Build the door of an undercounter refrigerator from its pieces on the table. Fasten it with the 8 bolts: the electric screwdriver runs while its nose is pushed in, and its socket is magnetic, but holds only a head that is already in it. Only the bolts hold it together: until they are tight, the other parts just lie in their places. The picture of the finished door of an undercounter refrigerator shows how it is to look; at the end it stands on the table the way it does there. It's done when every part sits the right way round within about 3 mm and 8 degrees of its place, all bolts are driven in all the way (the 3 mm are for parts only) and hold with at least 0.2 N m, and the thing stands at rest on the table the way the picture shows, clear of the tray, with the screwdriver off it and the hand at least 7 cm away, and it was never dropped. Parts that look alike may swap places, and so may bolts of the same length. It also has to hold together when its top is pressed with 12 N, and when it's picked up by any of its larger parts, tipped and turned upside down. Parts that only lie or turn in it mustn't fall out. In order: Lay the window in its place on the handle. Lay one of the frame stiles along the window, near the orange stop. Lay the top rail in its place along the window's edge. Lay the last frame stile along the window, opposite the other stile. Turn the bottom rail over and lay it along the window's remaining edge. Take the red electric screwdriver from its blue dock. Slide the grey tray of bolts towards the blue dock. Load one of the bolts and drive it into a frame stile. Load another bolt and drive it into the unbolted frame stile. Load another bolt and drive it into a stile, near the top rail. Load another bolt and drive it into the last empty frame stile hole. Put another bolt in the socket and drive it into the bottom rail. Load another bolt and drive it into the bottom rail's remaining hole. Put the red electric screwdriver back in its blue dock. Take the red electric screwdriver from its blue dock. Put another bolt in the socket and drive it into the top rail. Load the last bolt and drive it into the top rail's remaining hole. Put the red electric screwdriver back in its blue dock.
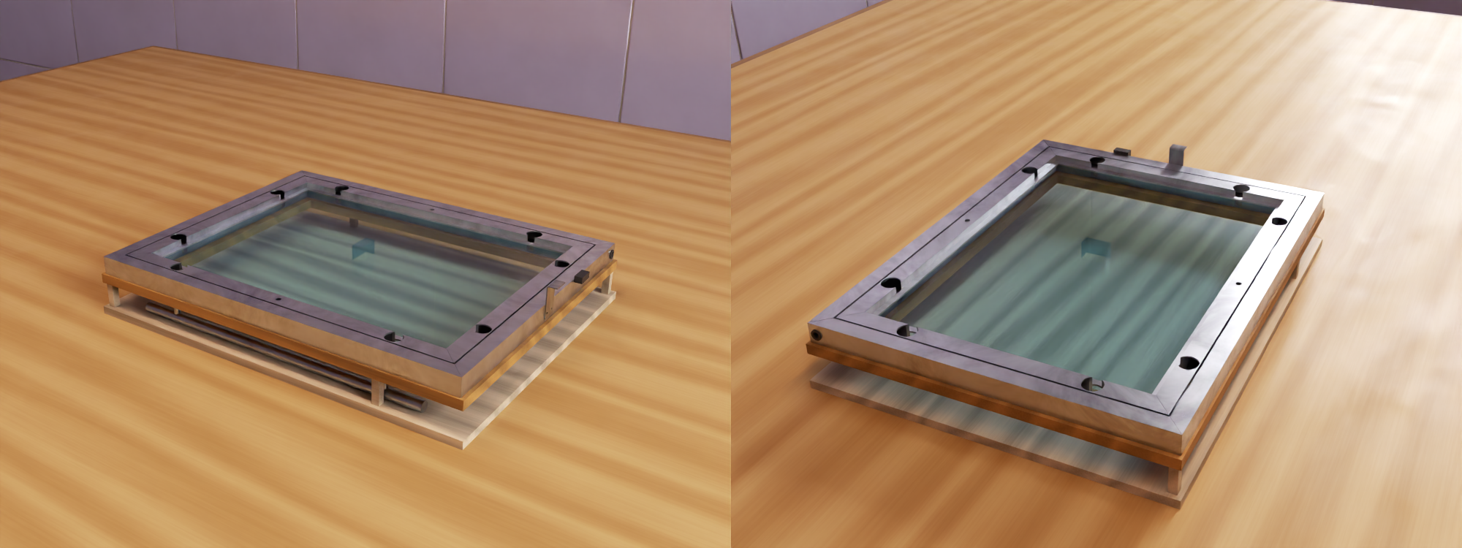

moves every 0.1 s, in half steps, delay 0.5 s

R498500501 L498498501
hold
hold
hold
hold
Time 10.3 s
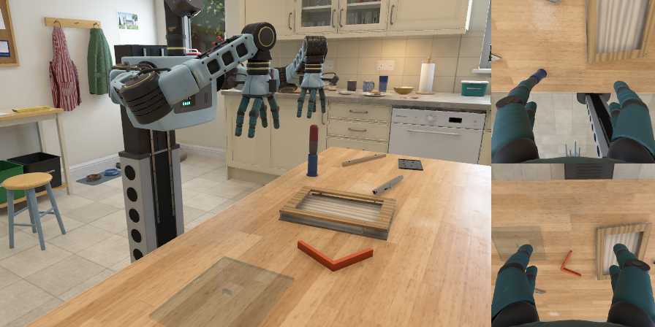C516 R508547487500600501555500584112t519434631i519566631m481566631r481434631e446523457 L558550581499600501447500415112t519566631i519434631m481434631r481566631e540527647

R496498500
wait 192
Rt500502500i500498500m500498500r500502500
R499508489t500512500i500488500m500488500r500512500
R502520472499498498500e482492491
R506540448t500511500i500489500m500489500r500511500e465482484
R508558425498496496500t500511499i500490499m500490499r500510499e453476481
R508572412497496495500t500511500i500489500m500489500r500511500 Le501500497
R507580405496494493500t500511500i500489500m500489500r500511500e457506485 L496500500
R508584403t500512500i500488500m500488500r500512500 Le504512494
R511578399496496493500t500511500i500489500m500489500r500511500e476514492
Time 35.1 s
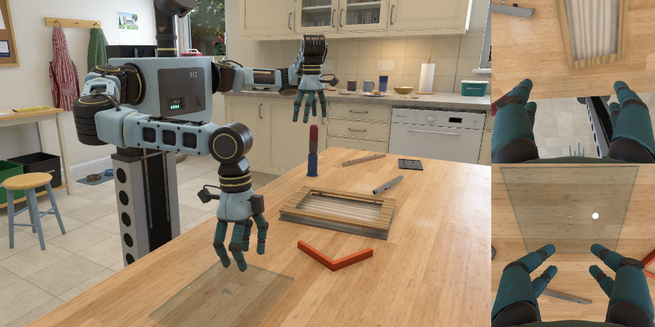C516 R499594411509600495553499585050t519467631i519533631m481533631r481467631e423532444 L553550558499600501440500420112t519566631i519434631m481434631r481566631e542527626

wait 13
Rt500502500i500497500m500497500r500503500
R495512503t500512500i500488500m500488500r500512500
R489530505i500488500m500488500r500512500
R481554507t500512500i500488500m500488500r500512500
R475570508t500506498i500490497m500490497r500510497
R475572508t500516494i500475490m500475490r500525490
R478566506t500526487i500462478m500462478r500538478
R487556504t500522489i500468481m500468481r500532481
R492544502t500490505i500514507m500513506r500487506
R496530502i500516507
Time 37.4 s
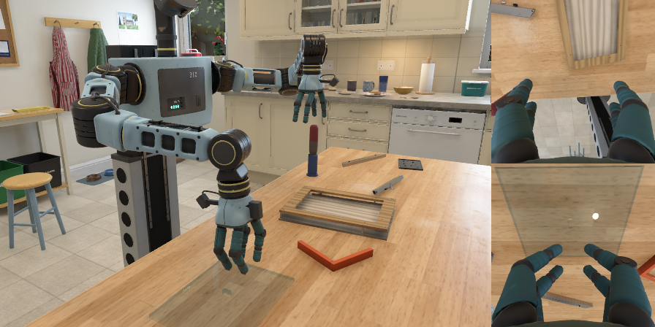C516 R498599412509600495553499585028t519479631i519522631m481522631r481478631e422534444 L553550558499600501440500420112t519566631i519434631m481434631r481566631e542527626

hold
hold
hold
Rm500501500r500499500
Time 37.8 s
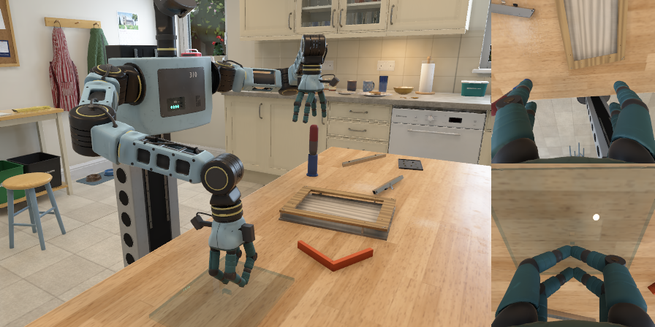C516 R495610412509600495553499585000t519492626i519502624m481505625r481495625e420538444 L553550558499600501440500420112t519566631i519434631m481434631r481566631e542527626

hold
hold
hold
hold
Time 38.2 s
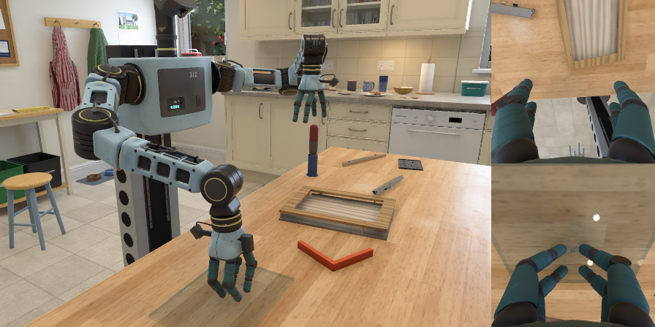C516 R494614412509600495553499585018t519482631i519517631m481517631r481483631e421540445 L553550558499600501440500420112t519566631i519434631m481434631r481566631e542527625

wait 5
R499500503
R499504503
R499508503
R499510503
R499508503
R499506503
R499506503
hold
hold
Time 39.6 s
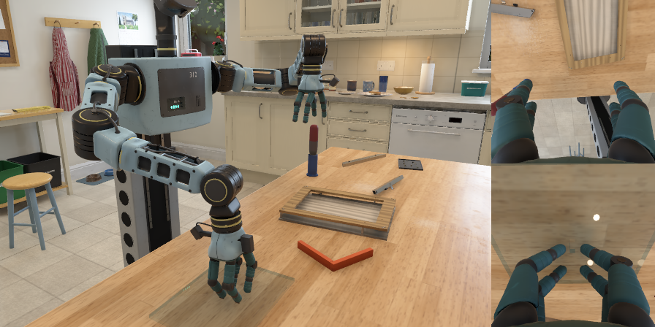C516 R494615413509600495553499585020t519482631i519518631m481518631r481482631e421540445 L553550558499600501440500420112t519566631i519434631m481434631r481566631e542527625

hold
Rt500505500i500496500m500495500r500505500
hold
Ri500495500m500495500r500505500
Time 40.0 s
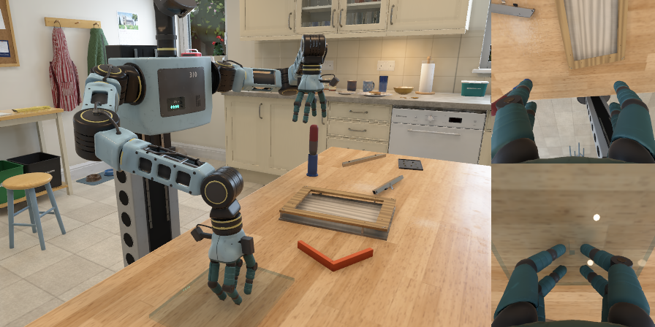C516 R495616413509599495553499585020t519482631i519518631m481518631r481482631e421540445 L553550558499600501440500420112t519566631i519434631m481434631r481566631e542527625

Rt500505500i500495500m500495500r500505500
Rt500505500m500495500r500505500
Rt500505500i500496500m500495500r500505500
Rt500499500i500496500m500495500r500505500
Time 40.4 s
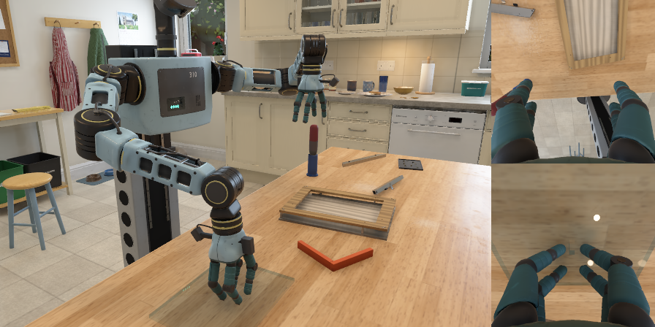C516 R495616413508600495553500585017t519483631i519517631m481516631r481484631e421540445 L553550558499600501440500420112t519566631i519434631m481434631r481566631e542527625

R499508503t500499500i500496500m500495500r500505500
R499510503t500501500i500499500m500499500r500501500
R498512501t500513495i500485493m500484491r500516491
R497516499t500524488i500470480m500469478r500531478
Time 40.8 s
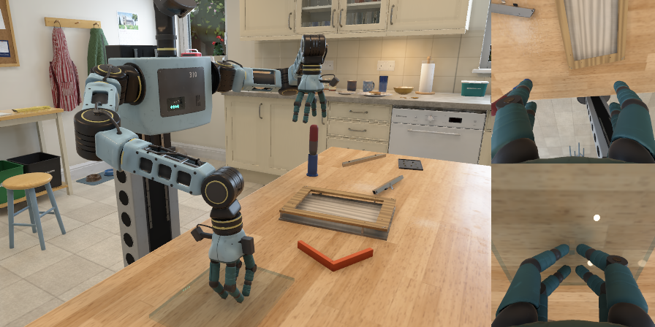C516 R495616413508600495553500585008t519488631i519512631m481510631r481490631e421540445 L553550558499600501440500420112t519566631i519434631m481434631r481566631e542527625

Rt500530481i500460467m500460465r500540465
hold
Rm500462467r500538467
Ri500462469
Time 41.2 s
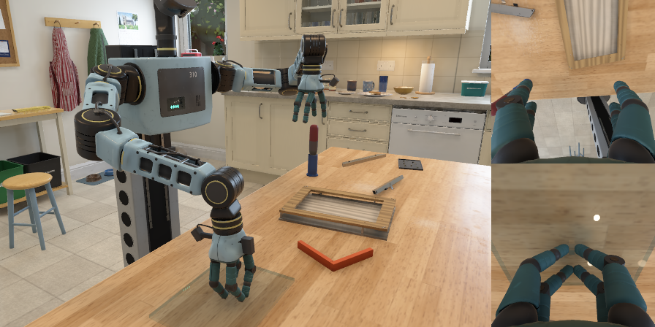C516 R495616413508600495553500585006t519487631i519509631m481507632r481493632e422540445 L553550558499600501440500420112t519566631i519434631m481434631r481566631e542527625

hold
hold
hold
hold
hold
